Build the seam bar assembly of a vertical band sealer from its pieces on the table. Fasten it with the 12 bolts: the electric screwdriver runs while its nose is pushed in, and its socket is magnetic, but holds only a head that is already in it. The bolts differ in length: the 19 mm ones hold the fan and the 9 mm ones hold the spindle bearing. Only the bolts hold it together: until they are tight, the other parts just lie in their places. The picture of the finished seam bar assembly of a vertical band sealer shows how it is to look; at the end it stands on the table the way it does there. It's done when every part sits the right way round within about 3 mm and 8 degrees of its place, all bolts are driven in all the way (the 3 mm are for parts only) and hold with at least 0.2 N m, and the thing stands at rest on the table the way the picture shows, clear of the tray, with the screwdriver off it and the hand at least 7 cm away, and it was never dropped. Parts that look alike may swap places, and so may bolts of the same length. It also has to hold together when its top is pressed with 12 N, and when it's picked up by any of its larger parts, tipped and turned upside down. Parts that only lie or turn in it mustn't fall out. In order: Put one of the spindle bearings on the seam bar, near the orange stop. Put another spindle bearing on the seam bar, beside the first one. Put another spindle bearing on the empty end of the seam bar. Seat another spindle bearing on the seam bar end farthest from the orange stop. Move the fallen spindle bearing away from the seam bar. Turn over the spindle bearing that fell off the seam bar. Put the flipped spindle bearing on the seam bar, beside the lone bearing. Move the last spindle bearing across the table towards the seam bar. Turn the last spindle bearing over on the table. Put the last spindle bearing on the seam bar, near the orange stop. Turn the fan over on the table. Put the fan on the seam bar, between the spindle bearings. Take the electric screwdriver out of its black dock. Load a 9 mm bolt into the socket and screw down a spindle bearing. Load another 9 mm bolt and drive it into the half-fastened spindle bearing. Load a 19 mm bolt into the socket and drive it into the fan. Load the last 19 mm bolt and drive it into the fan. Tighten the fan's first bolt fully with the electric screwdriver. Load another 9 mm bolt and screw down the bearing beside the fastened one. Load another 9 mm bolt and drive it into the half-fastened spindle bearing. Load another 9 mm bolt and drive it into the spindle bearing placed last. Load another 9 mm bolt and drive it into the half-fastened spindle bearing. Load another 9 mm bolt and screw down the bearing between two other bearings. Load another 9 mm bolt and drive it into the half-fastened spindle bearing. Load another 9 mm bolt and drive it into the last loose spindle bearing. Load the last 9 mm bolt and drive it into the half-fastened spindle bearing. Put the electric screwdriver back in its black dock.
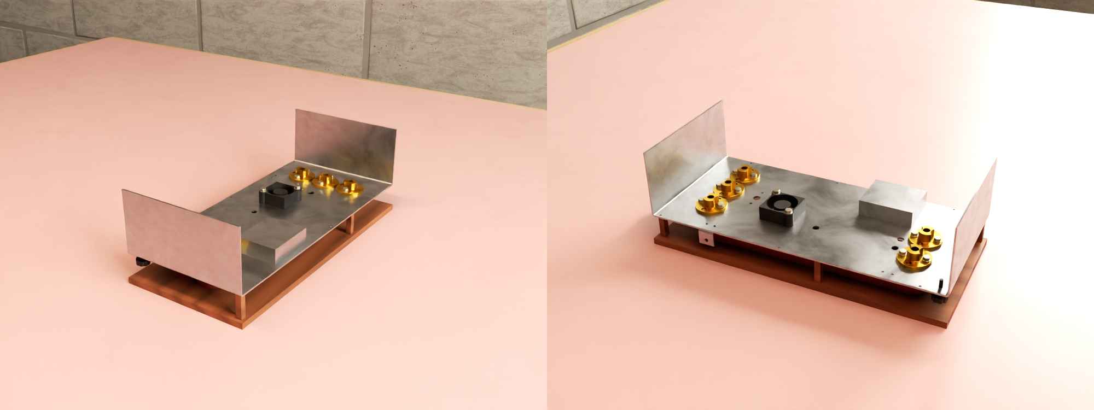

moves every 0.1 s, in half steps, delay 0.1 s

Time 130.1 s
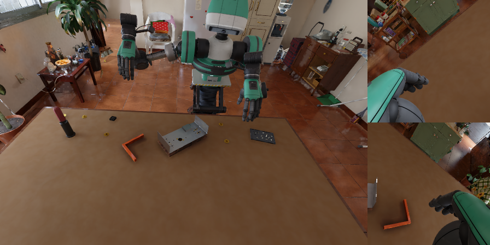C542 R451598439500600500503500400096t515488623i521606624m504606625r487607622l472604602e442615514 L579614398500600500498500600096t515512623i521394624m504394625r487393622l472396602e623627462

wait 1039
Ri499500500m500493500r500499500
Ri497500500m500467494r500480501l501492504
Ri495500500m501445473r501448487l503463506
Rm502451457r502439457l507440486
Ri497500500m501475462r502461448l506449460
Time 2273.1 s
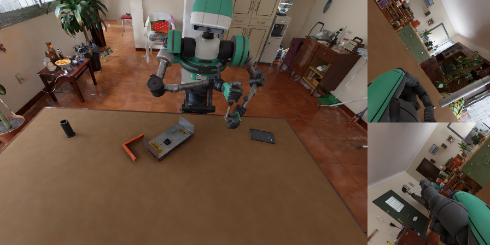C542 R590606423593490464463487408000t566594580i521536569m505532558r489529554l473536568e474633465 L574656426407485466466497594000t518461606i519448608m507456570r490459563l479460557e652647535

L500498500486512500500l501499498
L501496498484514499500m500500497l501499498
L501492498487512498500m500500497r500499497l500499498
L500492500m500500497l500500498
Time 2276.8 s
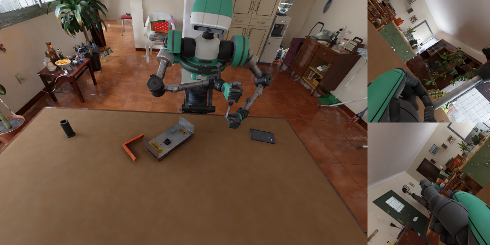C542 R590606423593490464463487408000t566594580i521536569m505532558r488529554l473536568e474633465 L574653426405481477475509596000t518461607i520449608m507455564r490457557l478458552e658641526

R502498501502502501500 Lm499501503r500501502l500501502
L500496500t500498499m499500503r500501502l500501502
Lm500500503r500501502l500501502
R499500502 L500500500t500499500r500500502
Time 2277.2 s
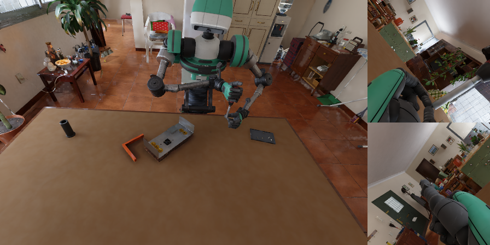C542 R590606423592490463462487408000t566594580i521536569m505532558r488529554l473536568e474633465 L575653426405481477475509596000t517461606i519448608m506457567r490459560l478460554e659641526

L500504500i500502499
L500506500m500500501l500500501
L499508502t500498499i500501500r500500501
R500498500 L499508502
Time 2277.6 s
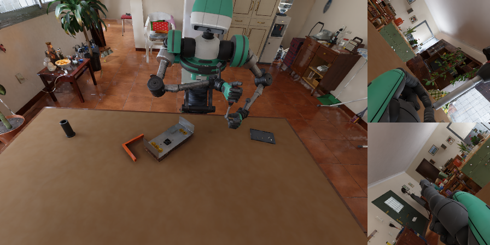C542 R590606423592490463462487408000t566594580i521536569m505532558r488529554l473536568e474633465 L575654426405481477475509596000t517462607i519450607m507457569r490459562l478460556e658641526

L499508502m500500501
L498506499
hold
hold
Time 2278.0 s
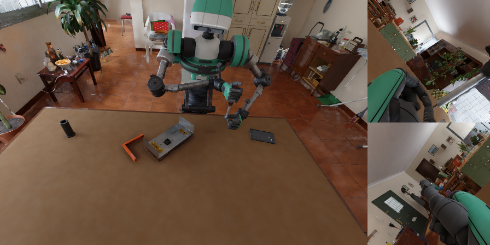C542 R590606423592490463462487408000t566594580i521536569m505532558r488529554l473536568e474633465 L574655426405481477475509596000t517461607i519449607m507457570r490459563l478460556e658641526

hold
hold
hold
hold
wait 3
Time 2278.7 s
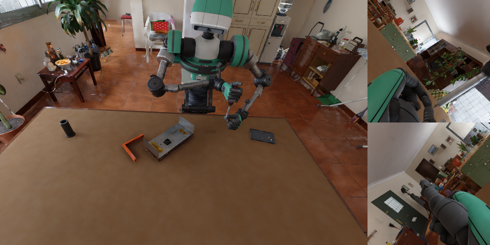C542 R590606423592490463462488408000t566594580i521536569m505532558r488529554l473536568e474633465 L574656426405481477475509596000t517461607i519449607m507457570r490459563l478460556e658642526

hold
hold
hold
hold
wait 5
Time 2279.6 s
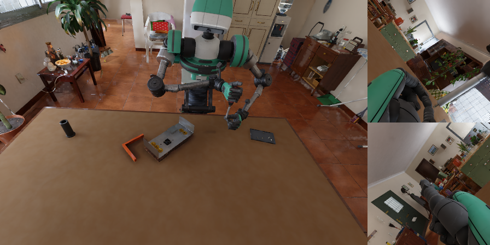C542 R590606423592490463462488408000t566594580i521536569m505532558r488529554l473536568e474633465 L574656426405481477475509596000t517461607i519449607m507457570r490459563l478460556e658642526

hold
hold
hold
hold
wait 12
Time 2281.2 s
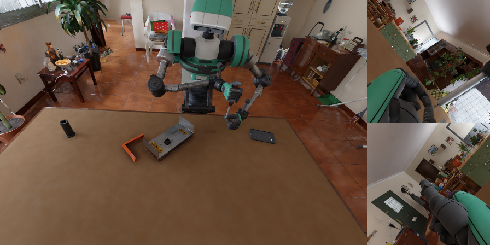C542 R590606423592490463462488408000t566594580i521536569m505532558r488529554l473536568e474633465 L574656426405481477475509596000t517461607i519449607m507457570r490459563l478460556e658642526

hold
hold
hold
hold
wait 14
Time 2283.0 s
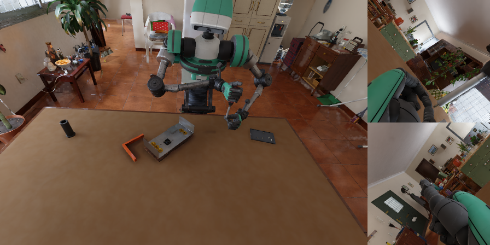C542 R590606423592490463462488408000t566594580i521536569m505532558r488529554l473536568e474633465 L574656426405481477475509596000t517461607i519449607m507457570r490459563l478460556e658642526

hold
hold
hold
hold
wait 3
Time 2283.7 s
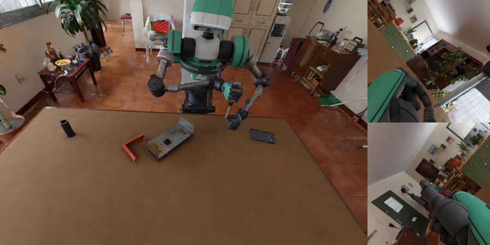C542 R590606423592490463462488408000t566594580i521536569m505532558r488529554l473536568e474633465 L574656426405481477475509596000t517461607i519449607m507457570r490459563l478460556e658642526

hold
hold
hold
hold
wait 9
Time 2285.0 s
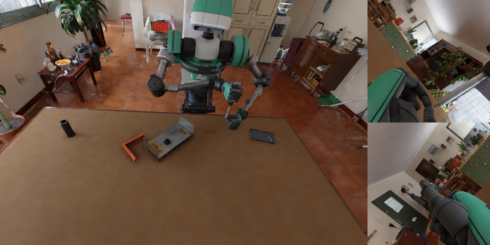C542 R590606423592490463462488408000t566594580i521536569m505532558r488529554l473536568e474633465 L574656426405481477475509596000t517461607i519449607m507457570r490459563l478460556e658642526

hold
hold
hold
hold
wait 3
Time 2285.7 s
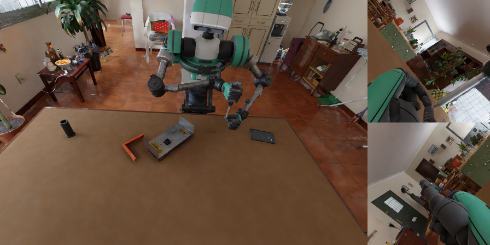C542 R590606423592490463462488408000t566594580i521536569m505532558r488529554l473536568e474633465 L574656426405481477475509596000t517461607i519449607m507457570r490459563l478460556e658642526

Li500499500m500500501r500500501l501500501
Lt500501500i499496501m500500502r500500502
Lt500504500i499493501l500500502
Li499493500m499500502r500500502
Lm499500502l500500502
Lr500501501
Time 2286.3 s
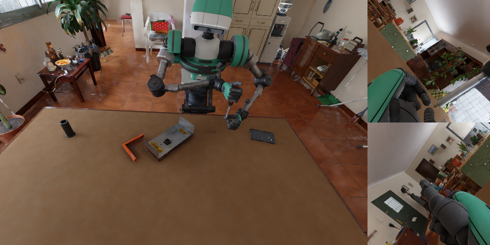C542 R590606423592490463462488408000t566594580i521536569m505532558r488529554l473536568e474633465 L574656426405481477475509596000t517464607i518443608m507457573r490459565l479460558e658642526

Lr500501501
hold
R499496502
R499492502
R499486502
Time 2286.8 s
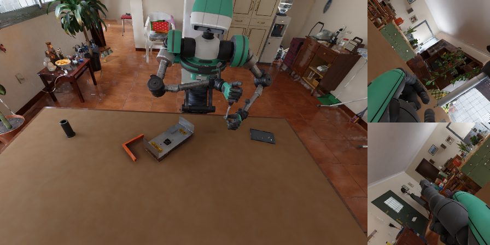C542 R590606423592490463462488408000t566594580i521536569m505532558r488529554l473536568e474633465 L574656426405481477475509596001t517465607i518441607m506457574r490460566l479460560e658642526

R500482500
R483486493 L491500499501500491500
R456496480 L477500495506500480500
R423504468499502502500 L468500491509500472500
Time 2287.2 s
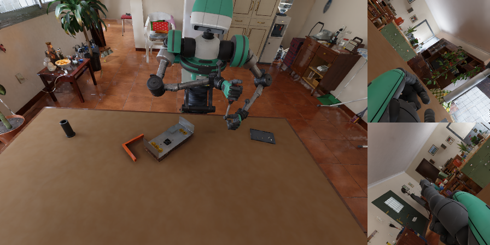C542 R589603423592490463462488408000t566594580i521536569m505532558r488529554l473536568e474632465 L574656426404483477475509596001t517465607i518441607m506457574r490460566l479460560e658642526

R405510463499504502500e411482530 L466498490508500469500
R396512458 L465498491508500467500
R397510456500504500500 L465498491509500468500
R399512457 L468500491509502468500
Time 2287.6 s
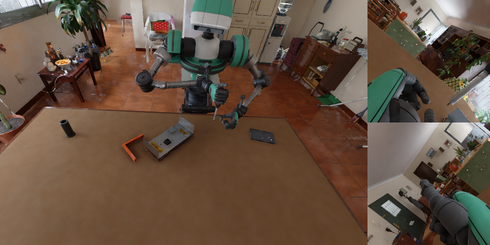C542 R569606414592491461460487409000t566594580i521536569m505532558r488529554l473536568e457629470 L566657424403507477477508597001t517465607i518441607m506457574r490460566l479460560e656643526

R399512457501504503500 L469500489507504468500
R397518456501504503500e432472548 L467500488507506468500
R397520456 L467500488508506469500
R399524457500504500500 L466500490508506469500
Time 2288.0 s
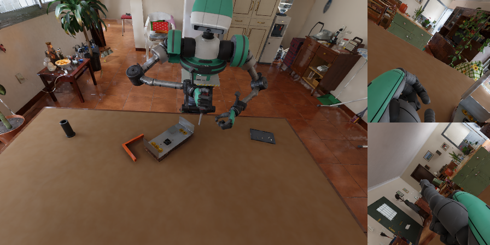C542 R549609405591491459458487410000t566594580i521536569m505532558r488529554l473536568e442624480 L560658422406529481482507598001t517465607i518441607m506457574r490460566l479460560e652647523

R401528458 L467502488507506468500
R401530458501504503500 L466502490507508468500
R402530456501504503500 L469500489507508468500
R404532456499506502500e478492533 L468502491505508467500
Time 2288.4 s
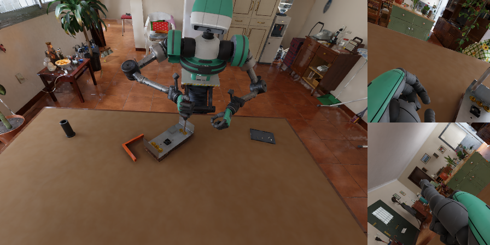C542 R529615396590491457456487411000t566594580i521536569m505532558r488529554l473536568e433622490 L553659420414549487488505599001t517465607i518441607m506457574r490460566l479460560e649649514

R404538456 L466504490505508467500
R408538458500504500500 L466504490505508467500e464506445
R413538464502504501500 L466504490505508467500
R437536475 L463508487504508469500
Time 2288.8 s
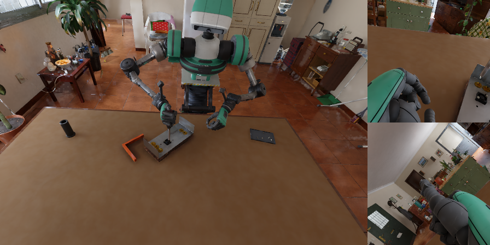C542 R512621388589491454454487412000t566594580i521536569m505532558r488529554l473536568e430622496 L548661418425565493494503600001t517465607i518441607m506457574r490460566l479460560e643650503

R466538487 L458512484503510471500
R489538495 L453514483503512471500
R497532498 L452516485503512471500
R498524499 L446520483501514477500
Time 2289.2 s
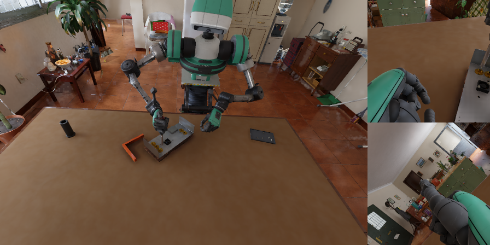C542 R503630384588492453453487413000t566594580i521536569m505532558r488529554l473536568e430624498 L539664415442581501503501600001t517465607i518441607m506457574r490460566l479460560e634649491

R497514501 L439526483500516486500
R499508502 L434530480502518494500
R500502500 L431534478501518498500
R500502500 L435532479499518502500
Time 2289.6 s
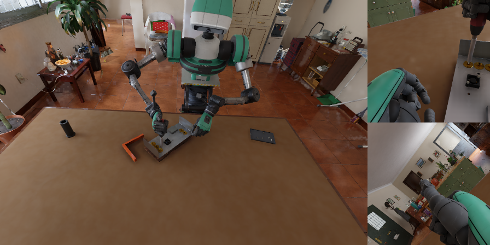C542 R503633384588491453452487413000t566594580i521536569m505532558r488529554l473536568e431626498 L529669412450586507513499599001t517465607i518441607m506457574r490460566l479460560e624647481

R500500500 L443528481499516502500e451500484
L463518487499510502500
R502498501
L497500501
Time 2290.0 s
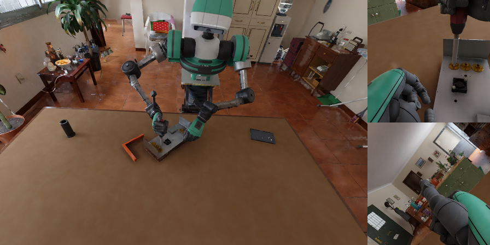C542 R503634384588491453452487413000t566594580i521536569m505532558r488529554l473536568e431626497 L517675408451586513524499597001t517465607i518441607m506457574r490460566l479460560e614647477

hold
hold
hold
hold
hold
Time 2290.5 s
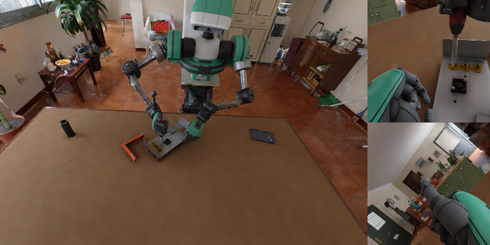C542 R503633384588492453452487413000t566594580i521536569m505532558r488529554l473536568e431626497 L517675408451586512523500597001t517465607i518441607m506457574r490460566l479460560e613647477

hold
hold
hold
hold
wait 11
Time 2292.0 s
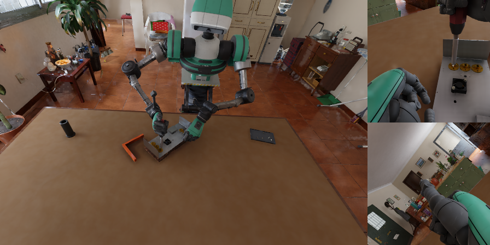C542 R503633384588492453452487413000t566594580i521536569m505532558r488529554l473536568e431626497 L517675408451586512523500597001t517465607i518441607m506457574r490460566l479460560e614647477

hold
hold
hold
hold
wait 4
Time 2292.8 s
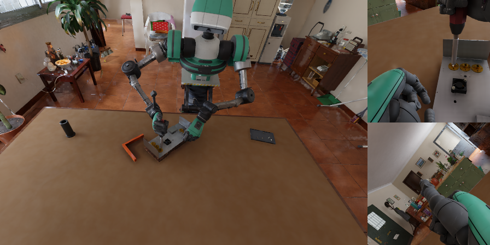C542 R503633384588492453452487413000t566594580i521536569m505532558r488529554l473536568e431626497 L517675408451586512523500597001t517465607i518441607m506457574r490460566l479460560e614647477

hold
hold
hold
hold
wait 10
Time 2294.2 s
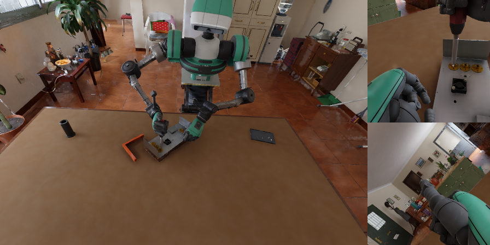C542 R503633384588492453452487413000t566594580i521536569m505532558r488529554l473536568e431626497 L517675408451586512523500597001t517465607i518441607m506457574r490460566l479460560e614647477

hold
hold
hold
hold
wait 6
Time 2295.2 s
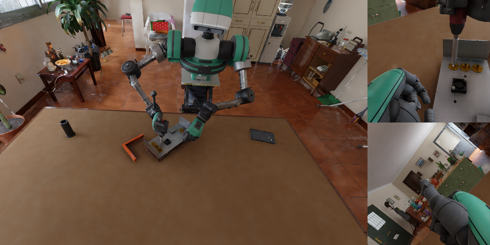C542 R503633384588492453452487413000t566594580i521536569m505532558r488529554l473536568e431626497 L517675408451586512523500597001t517465607i518441607m506457574r490460566l479460560e614647477

hold
hold
hold
hold
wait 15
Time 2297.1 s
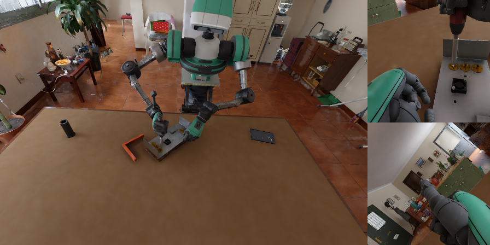C542 R503633384588492453452487413000t566594580i521536569m505532558r488529554l473536568e431626497 L517675408451586512523500597001t517465607i518441607m506457574r490460566l479460560e614647477

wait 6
R499500502
R501504503
R501506503
R501506503
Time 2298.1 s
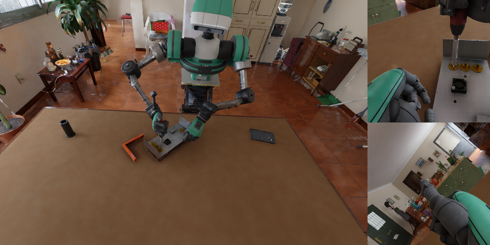C542 R503634384588492453452487413000t566594580i521536569m505532558r488529554l473536568e431626498 L517675408451586512523500597001t517465607i518441607m506457574r490460566l479460560e614647477

hold
R500502500
R500502500
hold
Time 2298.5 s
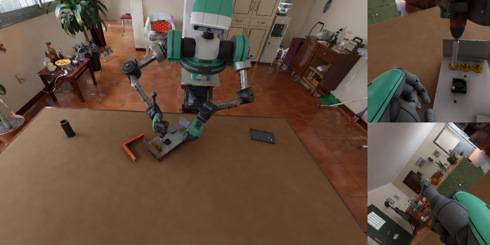C542 R503635384588492453452487413000t566594580i521536569m505532558r488529554l473536568e431626498 L517675408451586512523500597001t517465607i518441607m506457574r490460566l479460560e614647477

R499502502
R499502502
R500502500
hold
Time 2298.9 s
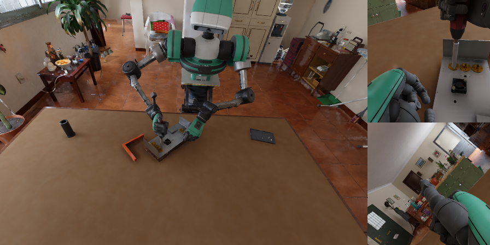C542 R503636384588492453452487413000t566594580i521536569m505532558r488529554l473536568e431626498 L517675408451586512523500597001t517465607i518441607m506457574r490460566l479460560e614647477

hold
hold
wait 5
R502500501
R502502501
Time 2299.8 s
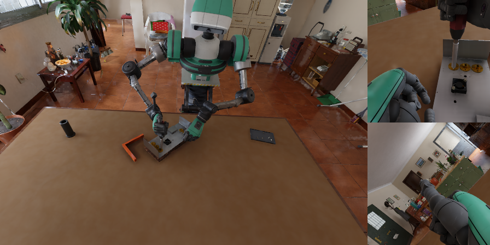C542 R503636384588492453452487413000t566594580i521536569m505532558r488529554l473536568e431627497 L517675408451586512523500597001t517465607i518441607m506457574r490460566l479460560e614647477

R502506501
R503508499
R504510498
R504510498
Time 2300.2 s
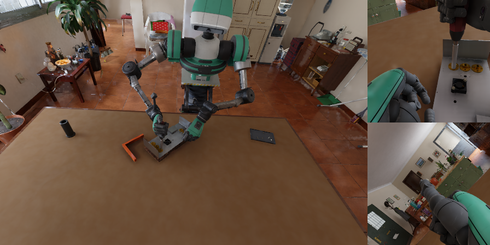C542 R503637384588492453452487413000t566594580i521536569m505532558r488529554l473536568e432627497 L517675408451586512523500597001t517465607i518441607m506457574r490460566l479460560e614647477

R503512499
R503512499
R502512501
hold
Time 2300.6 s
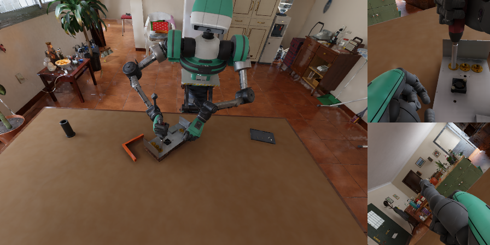C542 R504638384588493453452486413000t566594580i522536569m505532558r489529554l473536568e432627497 L517675408451586512523500597001t517465607i518441607m506457574r490460566l479460560e614647477

hold
hold
hold
R501510498
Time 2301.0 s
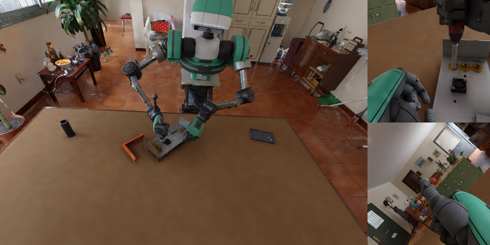C542 R504638384588493453453486413000t566594580i522536569m505532558r489529554l473536568e432628497 L517675408451586512523500597001t517465607i518441607m506457574r490460566l479460560e614647477

hold
hold
hold
hold
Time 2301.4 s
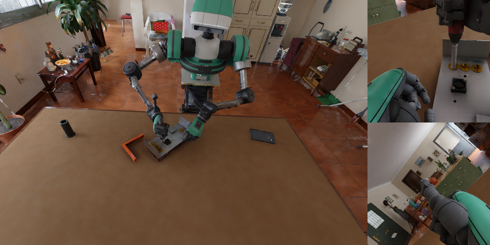C542 R504638384588493453453486413000t566594580i522536569m505532558r489529554l473536568e432628497 L517675408451586512523500597001t517465607i518441607m506457574r490460566l479460560e614647477

hold
hold
R502510501
hold
